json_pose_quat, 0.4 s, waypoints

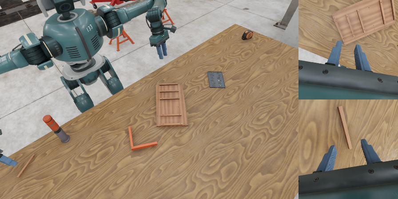R 338 -570 62, 41 29 -86, 71 50 50, 56. L 394 320 245, 29 0 -96, 28 -96 8, 30. Base. Camera 1018 -216 851, -54 36 -76, 62 78 -7
{"right": {"position": [0.338, -0.570, 0.062], "rotation": [0.121, 0.446, 0.856, 0.230], "gripper": 0.056}, "left": {"position": [0.394, 0.320, 0.245], "rotation": [0.021, 0.979, 0.145, 0.143], "gripper": 0.030}, "base": [0.000, 0.000, 0.000]}

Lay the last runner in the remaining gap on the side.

{"right": {"position": [0.339, -0.570, 0.056], "rotation": [0.122, 0.446, 0.857, 0.228]}}
